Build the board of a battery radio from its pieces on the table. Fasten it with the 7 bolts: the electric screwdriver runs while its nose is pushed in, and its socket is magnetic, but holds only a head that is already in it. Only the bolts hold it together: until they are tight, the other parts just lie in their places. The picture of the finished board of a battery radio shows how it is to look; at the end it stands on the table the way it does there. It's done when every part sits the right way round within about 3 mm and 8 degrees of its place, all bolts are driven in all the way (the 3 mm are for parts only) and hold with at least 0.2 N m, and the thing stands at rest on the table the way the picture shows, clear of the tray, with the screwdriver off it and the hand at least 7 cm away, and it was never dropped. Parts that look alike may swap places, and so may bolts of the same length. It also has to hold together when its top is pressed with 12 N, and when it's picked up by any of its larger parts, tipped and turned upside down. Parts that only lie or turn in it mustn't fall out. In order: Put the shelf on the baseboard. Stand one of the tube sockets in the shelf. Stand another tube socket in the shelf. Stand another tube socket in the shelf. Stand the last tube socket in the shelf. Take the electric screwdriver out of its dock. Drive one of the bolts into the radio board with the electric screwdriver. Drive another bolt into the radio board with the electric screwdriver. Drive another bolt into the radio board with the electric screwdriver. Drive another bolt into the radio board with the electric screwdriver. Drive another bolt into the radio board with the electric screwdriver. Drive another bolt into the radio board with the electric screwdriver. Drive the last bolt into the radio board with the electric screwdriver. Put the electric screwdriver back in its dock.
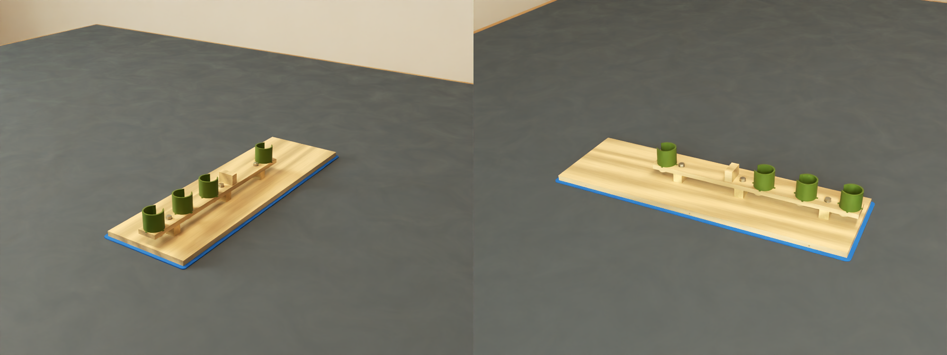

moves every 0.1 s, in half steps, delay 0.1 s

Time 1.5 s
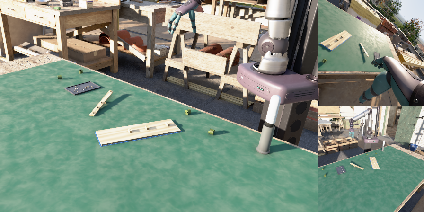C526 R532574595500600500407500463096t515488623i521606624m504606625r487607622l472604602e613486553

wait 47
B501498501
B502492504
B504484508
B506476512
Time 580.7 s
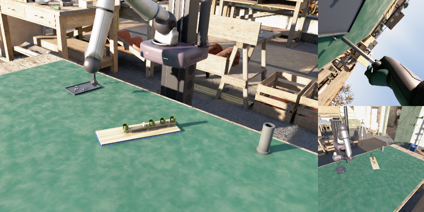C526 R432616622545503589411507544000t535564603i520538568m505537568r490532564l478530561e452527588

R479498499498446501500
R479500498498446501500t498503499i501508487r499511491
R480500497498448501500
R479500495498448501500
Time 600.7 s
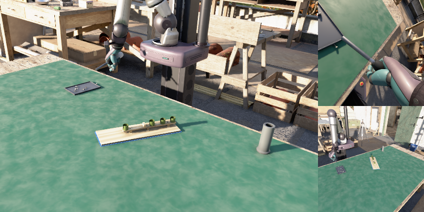C526 R450641634536593492422535552000t534565602i520538568m506537568r491532564l478531561e469496628

R525514474464528474500
R525510474467526470500t499504497
R523502475469526466500
R523496475472524463500
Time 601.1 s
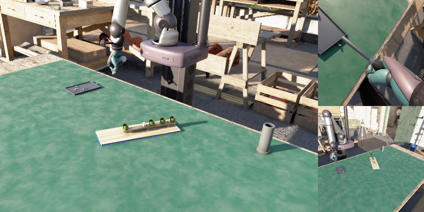C526 R454644630546583470436555554000t534566602i520538568m505537568r491532564l478531561e466499642

R519490476476524458500
R518486477479522455500
R513484482484518452500
R508480485490516449500
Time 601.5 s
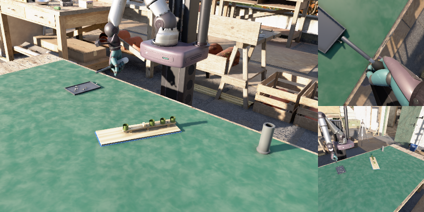C526 R458642626558567454457573553000t534566601i520538568m505537568r491532564l478531561e465505662

R503480489497512450500m500508488r500511491e468554551
R498482492503508453500l500509489e462554535
R497492495506504463500t499503498
R497504499505500475500
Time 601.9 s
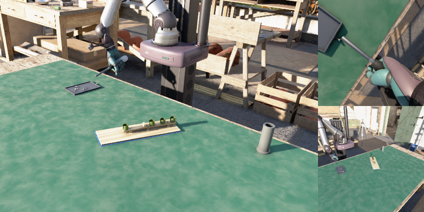C526 R459639624570549448481583553000t534566601i520538568m505537568r491532564l478531561e461513672

R497510499503500485500
hold
R500504500t498503498r499510491
hold
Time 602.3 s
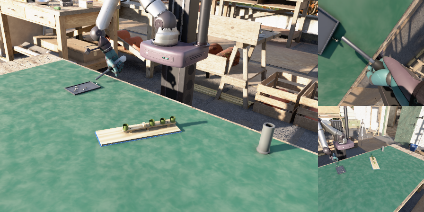C526 R458640624574543449489583554000t535566601i520538568m505537568r491532564l478531561e456518673

hold
Rm501508489r498510491
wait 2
R500498500503500501500
Rt499503499l500509488
hold
R503498501501500502500m500508488
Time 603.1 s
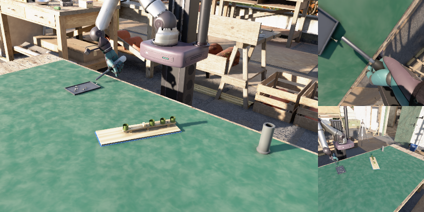C526 R458640624574543449490583555000t534565602i520538568m506537568r491532564l478531561e455519673

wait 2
Rt499504497
R500500500r499510491
hold
Rm499508489
hold
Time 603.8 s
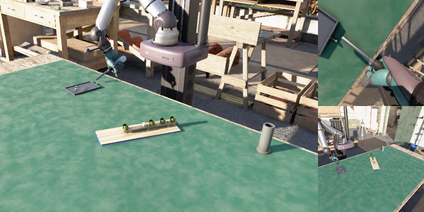C526 R458640624574543449489583555000t535565602i520538568m505537568r491532564l478531561e456519673

hold
Ri502507487
Rr500511492
hold
Rt499501499
Rr499510491
Rm500508488
Rt500501500
hold
Ri501508488
hold
hold
Rt499502499
Rt498502498r498510491
hold
Rt498503498
Ri501508488
hold
Rm501508489
hold
Rt499503498r499510491
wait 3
Rm500508489
Rt499504498
hold
hold
Rm499508488
hold
hold
Rt498504497
Rr500510491
hold
Rt499501499
hold
hold
Rt500501500m500508489
Rr499510491
hold
Rt499502499
Ri500508488
Rt499503498
hold
Ri501508488r498510492
R502498499t499503498
R504500495e499504503
R509502491501498502500
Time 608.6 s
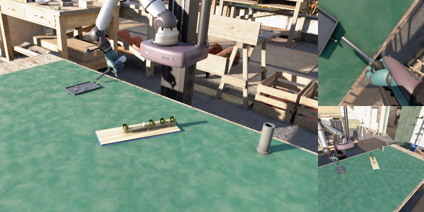C526 R458640624574543449489583555000t535565602i520538568m505537568r491532564l478531561e455519673

R512506489m501508488e497514511
R513506486r499510491
R513506486503498501500t498503498
R514506488
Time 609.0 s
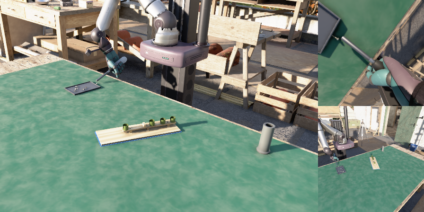C526 R460641622575544450489583555000t535565602i520538568m506537568r490532564l478531561e455520674

Rt498504498
R506502495
R504500498501500502500m500508489
Ri502508488
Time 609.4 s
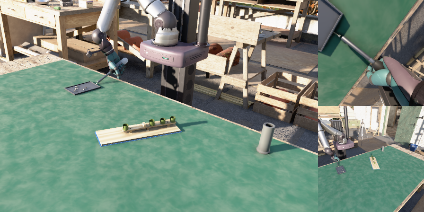C526 R461642621575544450488582556000t534565602i520538568m506537568r491532564l478531561e454521673

Rt499504497
hold
Rt500502498r500510491l500509487
Rt500501499
Rm499508489
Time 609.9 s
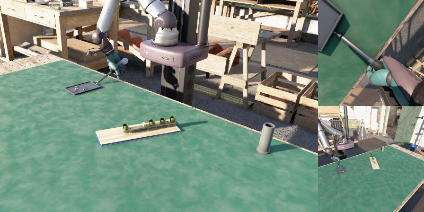C526 R461642621575544450488582556000t535565602i520538568m506537568r491532564l478530561e454521673

Rt499501500l500509488
hold
hold
hold
Ri501508489r499510492
Rt498502498
hold
Rt498503498r498510491
hold
Ri501508488
Rm500508488
hold
hold
hold
Rt499503499
hold
Rr499511492
hold
Rt498504497
Rm501508489
Rl501509489
hold
Rr499510491
hold
Rm500508489
Rt499504497
hold
Rl500509488
hold
Rm499508489
hold
hold
hold
Rt499504498
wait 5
Rm500508489l500509489
hold
hold
hold
